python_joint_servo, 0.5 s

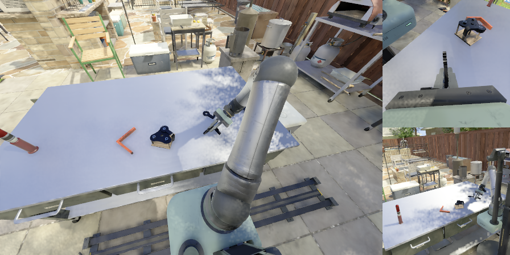R joints 36 39 6 107 32 78 9, 425 -84 57, -21 78 -59, 88 41 23, 8. Torso joints 406. Base. Head -13 52. Camera 6 132 651, 60 -14 -78, -23 -97 0
arm.servo_j([0.622, 0.686, 0.105, 1.867, 0.555, 1.366, 0.160])
arm.gripper.move(0.008)
torso.move(0.406)
base.move(0.000, 0.000, 0.000)
head.move(-0.234, 0.902)

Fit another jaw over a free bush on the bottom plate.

arm.servo_j([0.688, 0.684, 0.309, 1.923, 0.721, 1.193, -0.357])
arm.gripper.move(0.000)
